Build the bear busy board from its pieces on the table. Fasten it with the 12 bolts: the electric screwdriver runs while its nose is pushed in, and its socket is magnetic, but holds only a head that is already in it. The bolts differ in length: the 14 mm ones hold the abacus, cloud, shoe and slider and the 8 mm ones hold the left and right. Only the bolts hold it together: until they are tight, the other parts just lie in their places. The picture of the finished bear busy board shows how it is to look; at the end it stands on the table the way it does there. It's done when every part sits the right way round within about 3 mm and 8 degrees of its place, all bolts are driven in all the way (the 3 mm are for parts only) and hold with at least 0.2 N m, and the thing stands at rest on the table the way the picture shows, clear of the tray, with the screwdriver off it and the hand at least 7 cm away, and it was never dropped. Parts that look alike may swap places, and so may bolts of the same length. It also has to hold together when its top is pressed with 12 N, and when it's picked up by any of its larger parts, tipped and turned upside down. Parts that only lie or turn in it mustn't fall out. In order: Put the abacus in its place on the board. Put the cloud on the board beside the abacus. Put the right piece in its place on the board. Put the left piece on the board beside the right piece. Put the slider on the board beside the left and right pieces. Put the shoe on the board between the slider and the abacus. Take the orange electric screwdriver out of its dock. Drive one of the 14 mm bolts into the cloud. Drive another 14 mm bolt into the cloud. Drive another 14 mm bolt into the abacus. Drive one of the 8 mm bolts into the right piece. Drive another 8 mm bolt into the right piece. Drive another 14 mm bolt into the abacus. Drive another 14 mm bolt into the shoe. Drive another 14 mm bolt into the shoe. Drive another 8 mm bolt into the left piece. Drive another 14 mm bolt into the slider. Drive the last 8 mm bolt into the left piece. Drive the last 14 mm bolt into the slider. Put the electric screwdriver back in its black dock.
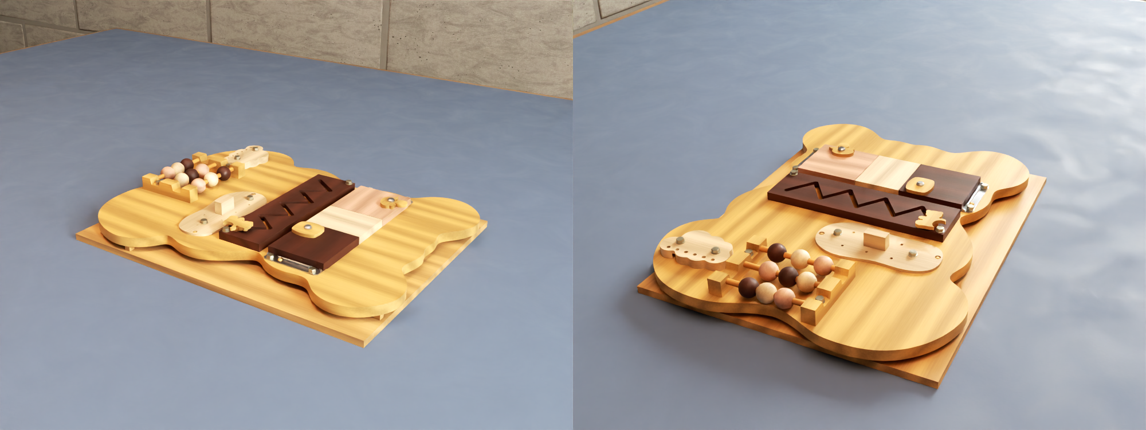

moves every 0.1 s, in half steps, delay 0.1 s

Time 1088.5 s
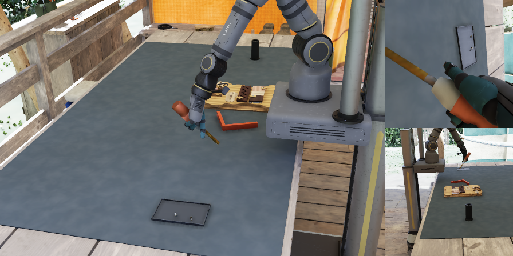C527 R489671588453578540485538409000t558579566i517526567m504521556e558562610

R490482383503510523500
R494482384503510525500
R498482387500512529500
R501482390500514531500
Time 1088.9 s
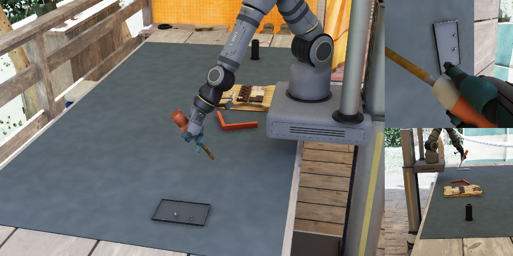C527 R487668566445570545474537411000t558579566i517526567m504521556e558564599

R503486392497516532500
R504490395497516534500
R508498395495516534500
R512506398492518535500
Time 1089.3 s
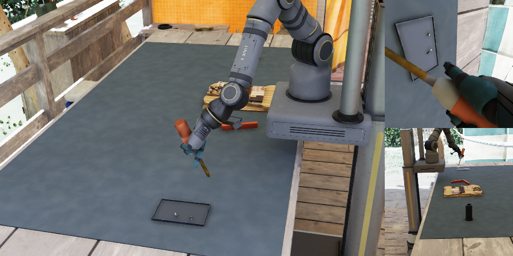C527 R487666546437559551459531414000t558579565i517526567m504521556e556571589

R513512401491518535500
R515518403490518537500
R516522415491514533500
R515526430492512529500
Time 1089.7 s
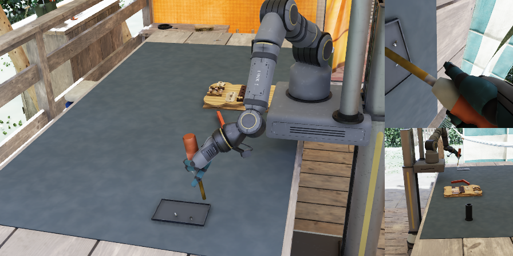C527 R489667528432547556444516419000t558579565i517526567m504521556e556583574

R509518457494508519500
hold
R497500497
R498498502500498500500
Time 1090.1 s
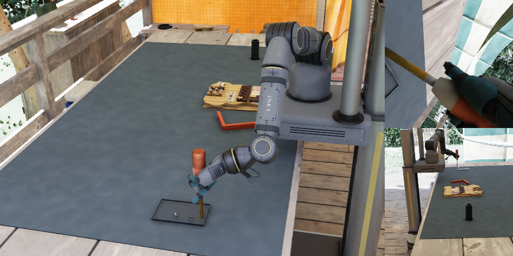C527 R491671518429539559438505422000t558579565i517526567m504521556e558595566

hold
hold
hold
hold
hold
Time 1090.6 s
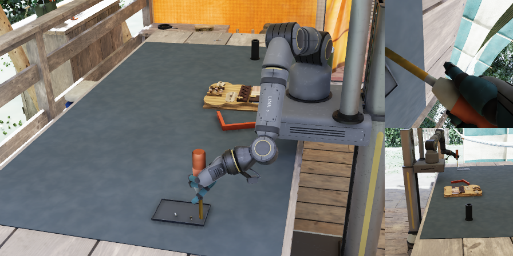C527 R491671518429539559438505421000t558579565i517526567m504521556e558595566

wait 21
R497498505
R481504521
R466508536
R461512541
R468514536
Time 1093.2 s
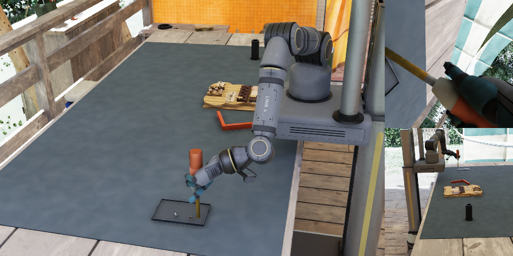C527 R488672521429539559438506421000t558579565i517526567m504521556e557595566

R481514522
R493512513
R499508504
R500506502
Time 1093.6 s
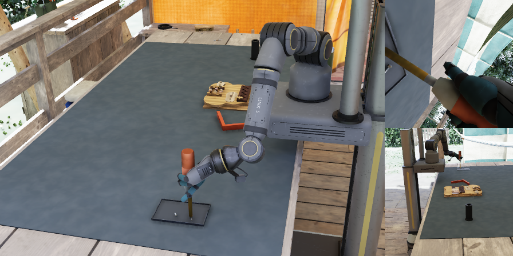C527 R484675525429539559438505421000t558579565i517526567m504521556e555595568

R500504502
R502502500
R505502497498496500500
R508502491500490500500
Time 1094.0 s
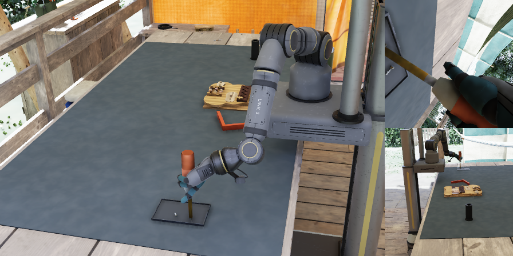C527 R484676525429539558438505421000t558579565i517526567m504521556e555596567

R513502488500482500500
R516500485500478500500
R518500483500476500500
R518500481500474500500
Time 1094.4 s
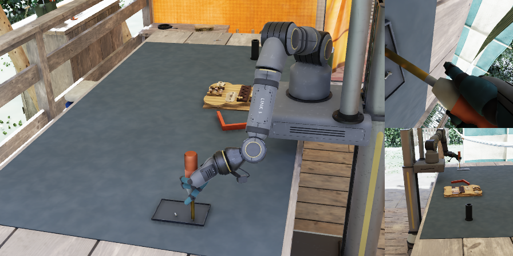C527 R486676523424539552446505416000t558579565i517526567m504521556e556594568

R518500483500476500500
R516502485500482500500
R511502488500488500500
R508502491
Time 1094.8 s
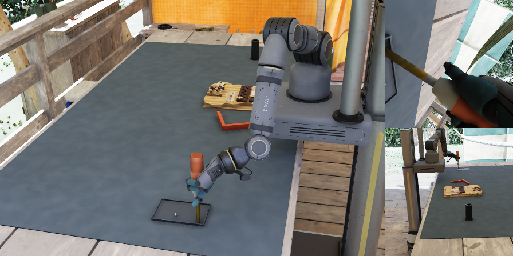C527 R488676519417538541458505409000t558579565i517526567m504521556e557592568

R505500495
R503500495
R503498497
R502496498
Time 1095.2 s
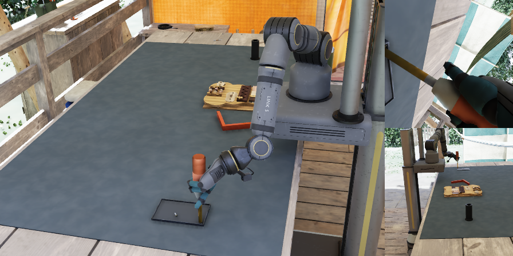C527 R489676517416538538460505408000t558579566i517526567m504521556e557592568

hold
hold
hold
hold
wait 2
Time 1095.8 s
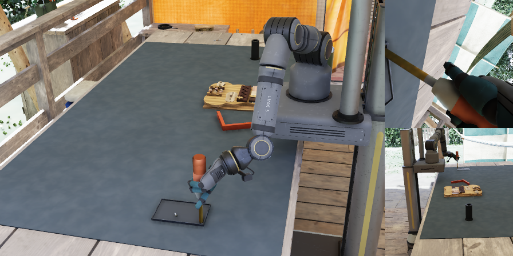C527 R490676517416538538461505408000t558579565i517526567m504521556e558592568

hold
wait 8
R500496502
R499492504
R497486505
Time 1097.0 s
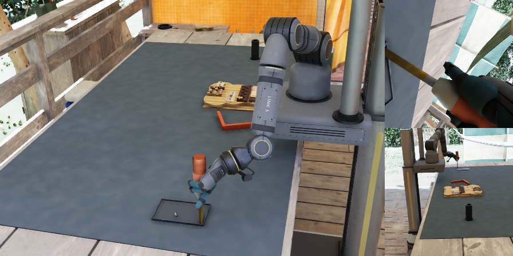C527 R490675517416538538460505408000t558579565i517526567m504521556e558592568

R496480507
R497476505
R499480504
hold
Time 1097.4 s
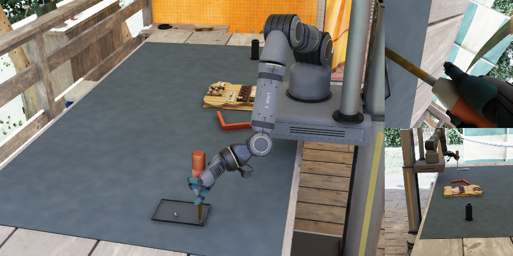C527 R489673518416538538460505408000t558579565i517526567m504521556e558590569

hold
R500498502
hold
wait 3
B499503500
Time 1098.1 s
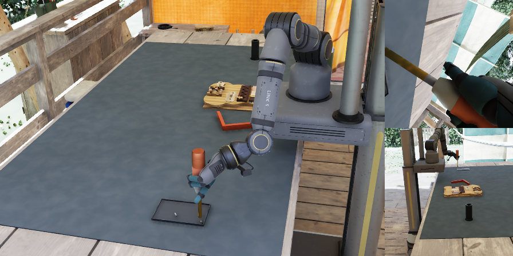C527 R489672518416538538460505408000t558579565i517526567m504521556e558589569

B495509500
B490518500
B485527500
B481536500
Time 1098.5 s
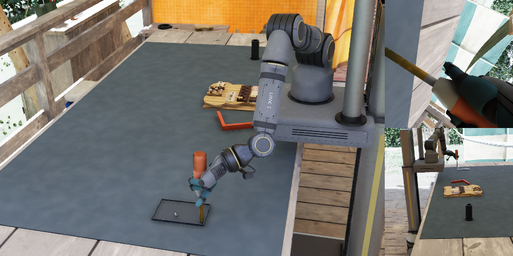C527 R490672512416538538460505408000t558579565i517526567m504521556e559589565

B477543500
B474549499
B471554499
B469557500
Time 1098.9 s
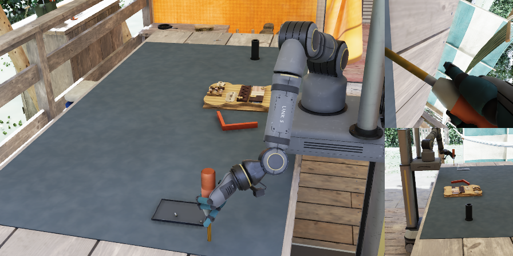C527 R495672491416538539460505408000t558579565i517526567m504521556e563589545

B468559500
B467560500
B468559499
B470556499
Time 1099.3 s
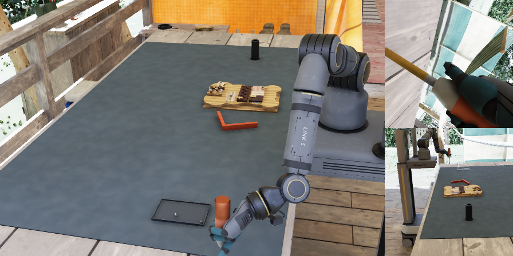C527 R502672462416538539460505408000t558579565i517526567m504521556e570589517

B472552500
B474547500
B477541500
B482534500
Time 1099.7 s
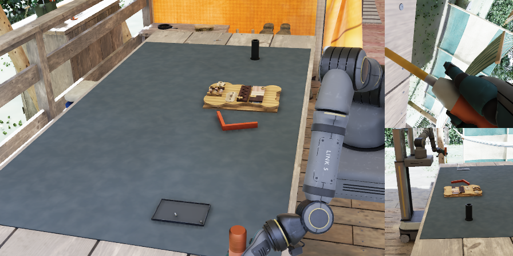C527 R508672438416538539460505408000t558579565i517526567m504521556e576589492

B487526500
B491516500
B496507500
hold
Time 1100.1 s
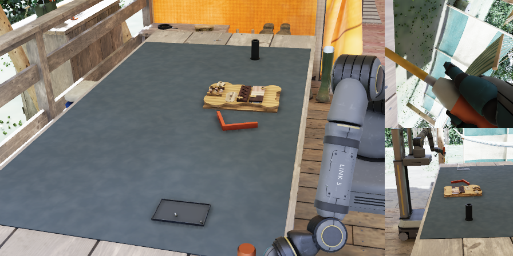C527 R511672427416538539460505408000t558579565i517526567m504521556e579589479

hold
hold
hold
hold
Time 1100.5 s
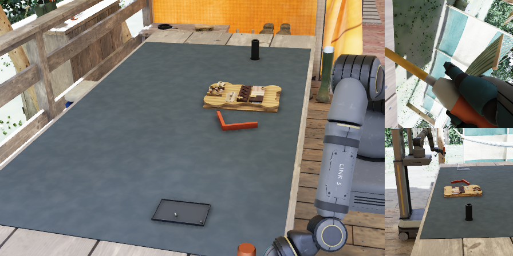C527 R510672428416538539460505408000t558579565i517526567m504521556e579589479

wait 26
R499496506498500498500
R488490536492506488500
R474484572487512477500
R465480599480516469500
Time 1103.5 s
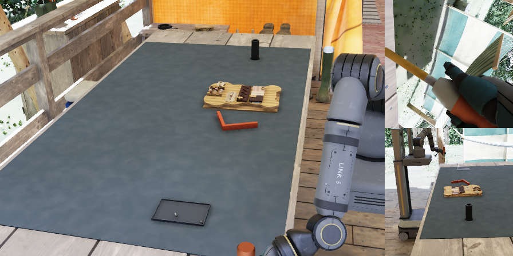C527 R510672429417540539459505409000t558579565i517526567m504521556e579588480

R465484607479518465500
R464488609479520465500
R464494609479520465500
R466498611479520465500
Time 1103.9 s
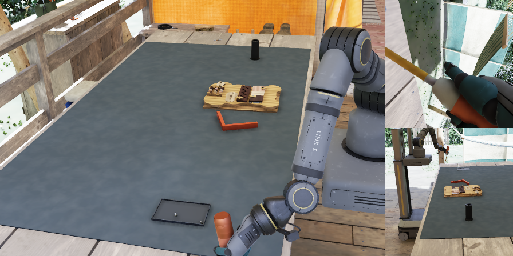C527 R504670447431560541451503413000t558579565i517526567m504521556e575577492

R468502612479520463500
R470508612481520465500
R469512614481522465500
R471516615483522466500
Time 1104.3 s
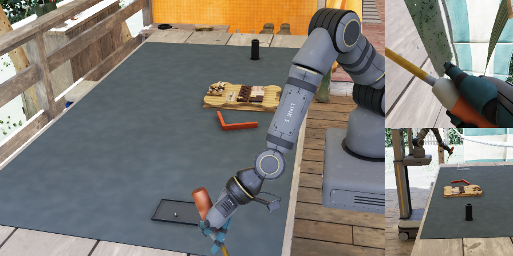C527 R499671467451578539441504419000t558579565i517526567m504521556e573571504

R471518615483524466500
R472522613485526466500
R472528611487526466500
R475528607489526467500e484526472
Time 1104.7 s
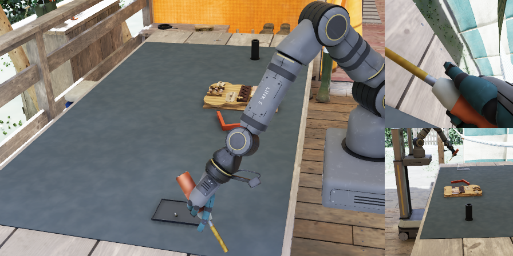C527 R494675488475590536431509428000t558579565i517526567m504521556e569571512

R478528604491528467500
R480530602495528468500
R481530598497530469500
R484530595498530469500
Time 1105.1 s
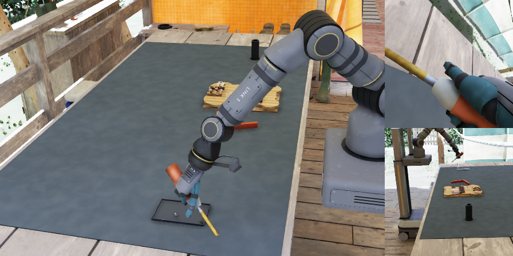C527 R491681506500595532423520440000t558579565i517526567m504521556e565577507

R484528593501530467500
R487530589500530469500
R489530588502530470500
R491532582502532472500
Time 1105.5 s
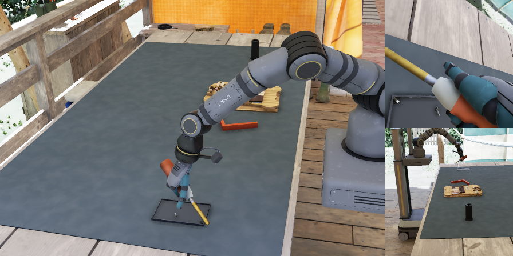C527 R489687523525592529418536455000t558579565i517526567m504521556e557588506

R493532580504532472500
R495532579504532472500
R498528575503530474500
R499518553502522482500
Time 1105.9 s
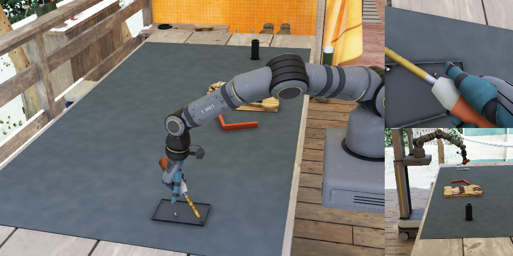C527 R488693537547585523419552472000t558579565i517526567m504521556e550602512

R500508527
hold
hold
hold
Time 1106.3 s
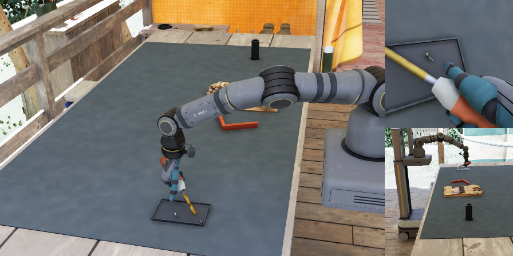C527 R488696544556581519422559480000t558579565i517526567m504521556e548609517

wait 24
R504504501
R511516498500496500500
R513524495
R509522496
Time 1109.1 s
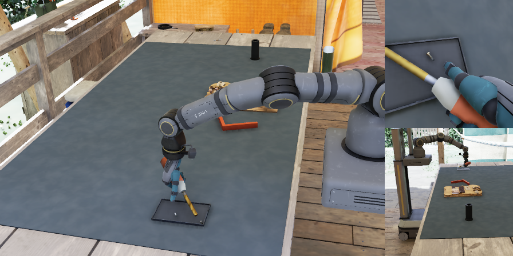C527 R489697544556581519422559480000t558579565i517526567m504521556e548609517

R505514497
R502506498
hold
R500498500
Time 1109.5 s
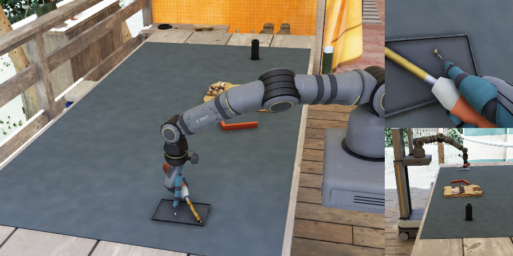C527 R490700543556580520422559479000t558579565i517526567m504521556e548610516

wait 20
R502498498
R503498497
R503498495
R503498497
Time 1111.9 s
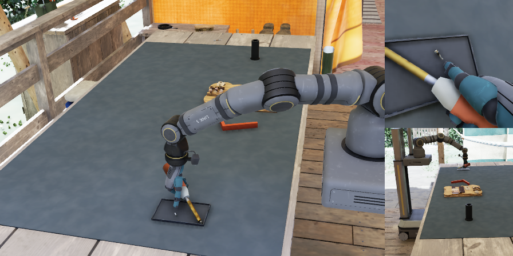C527 R490701542556581520422559479000t558579565i517526567m504521556e548610516

R502498498
R502498498500498502500
R500498498497496505500
R498500498496494511500
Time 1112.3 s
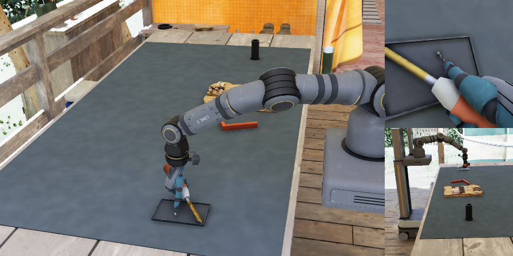C527 R491701542556581520422559479000t558579565i517526567m504521556e548610515

R497502497492492519500
R497502497489490522500e505462515
R497502497489490524500
R495502497489490524500
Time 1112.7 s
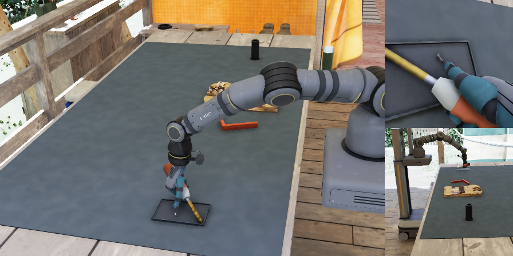C527 R490701542547586518418551472000t558579565i517526567m504521556e548606516

R495500497488490526500
R495500497486488526500
R495500497486488526500
R495500497487488524500
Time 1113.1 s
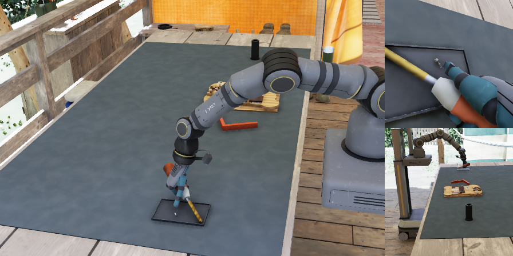C527 R488702541533594514414535463000t558579565i517526567m504521556e549599522

R497500497487490524500
R497500497487490524500
R494498499488490526500
R494498499488488526500
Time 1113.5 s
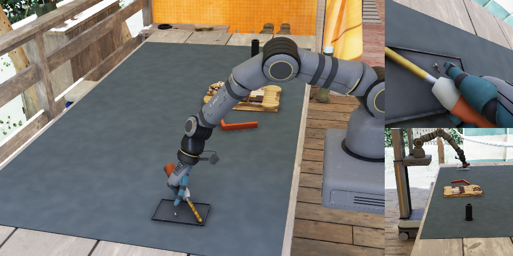C527 R487703540518598507413519455000t558579565i517526567m504521556e550596530

R494498499487488524500
R496498499487490522500
R496498499493494515500
hold
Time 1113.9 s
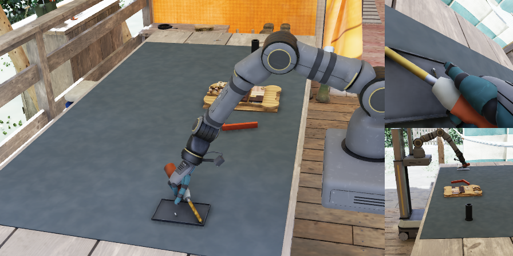C527 R485703540503600500414503449000t558579565i517526567m504521556e552595540

hold
hold
hold
hold
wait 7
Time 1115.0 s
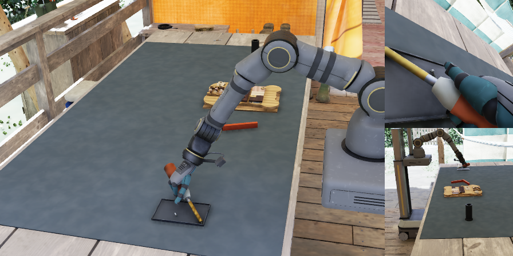C527 R485703539500600499415500448000t558579565i517526567m504521556e552595542

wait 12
R498496502
R495494503
R495492505
R494486507
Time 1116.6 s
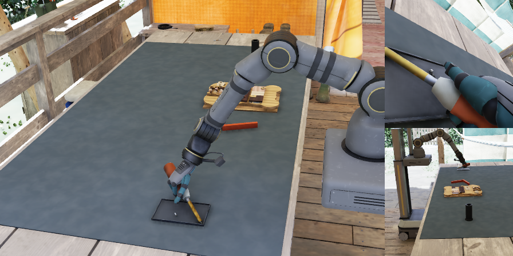C527 R484703540500600499415500448000t558579565i517526567m504521556e552595542

R496472507
R503442505
R508430502
R506448499
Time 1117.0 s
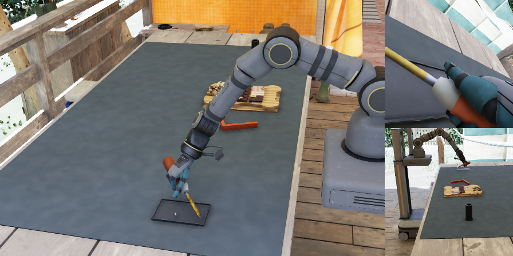C527 R484696541500600499415499448000t558579565i517526567m504521556e553592541

R504476499
hold
hold
hold
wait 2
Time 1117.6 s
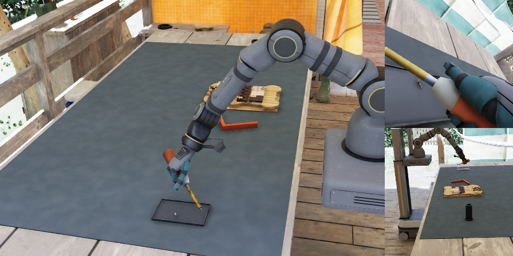C527 R485692540500600499415500448000t558579565i517526567m504521556e555588539

hold
hold
hold
hold
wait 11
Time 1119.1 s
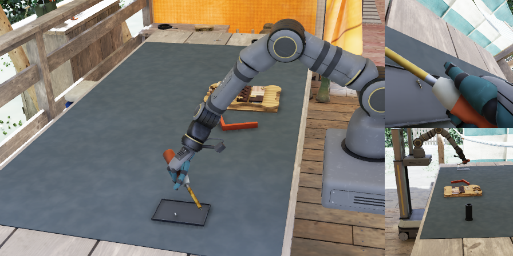C527 R485692540500600499415500448000t558579565i517526567m504521556e555588539

hold
hold
hold
hold
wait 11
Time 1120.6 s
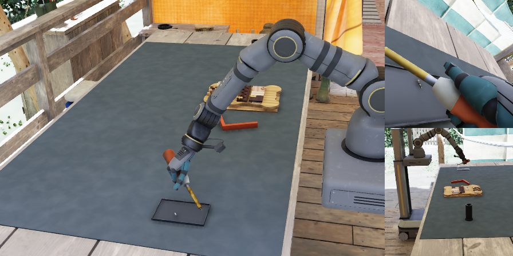C527 R485692540500600499415500448000t558579565i517526567m504521556e555588539

hold
hold
hold
hold
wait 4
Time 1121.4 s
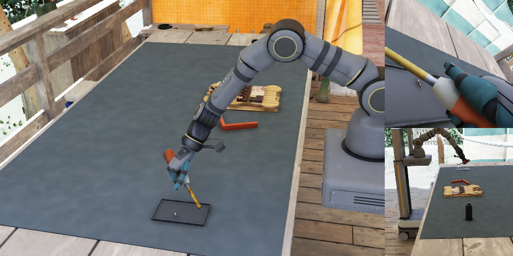C527 R485692540500600499415500448000t558579565i517526567m504521556e555588539

hold
hold
hold
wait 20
B501499500
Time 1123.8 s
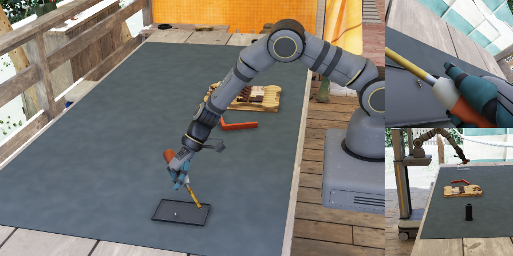C527 R485692540500600499415500448000t558579565i517526567m504521556e555588539

B504493500
B508484500
B513475500
B518467500
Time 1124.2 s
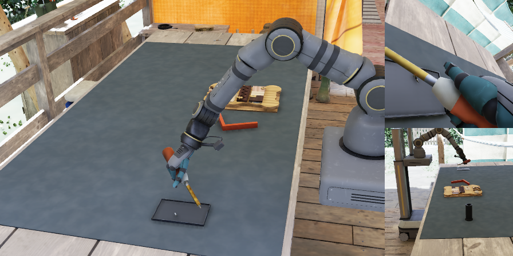C527 R484692545500600499415500448000t558579565i517526567m504521556e554588543

B522459501
B525453501
B528448500
B531443500
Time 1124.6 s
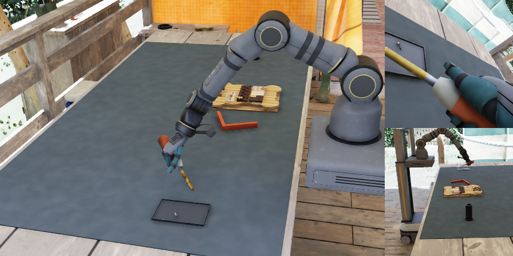C527 R479692565500600499415500447000t558579565i517526567m504521556e550588561

B532441501
B532440501
B532441500
B531443500
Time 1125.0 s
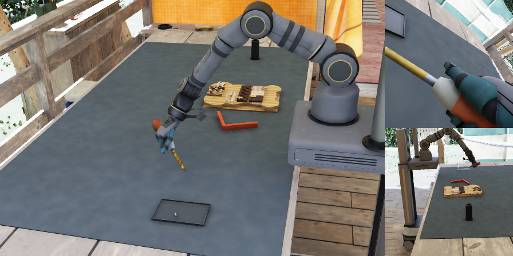C527 R472692593500600499415500447000t558579565i517526567m504521556e543588589

B529446500
B526451501
B523458501
B519465500
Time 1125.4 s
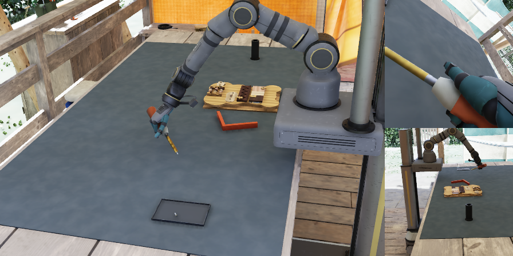C527 R466692618500600499415500447000t558579565i517526567m504521556e537588615

B514473500
B509482500
B505491500
hold
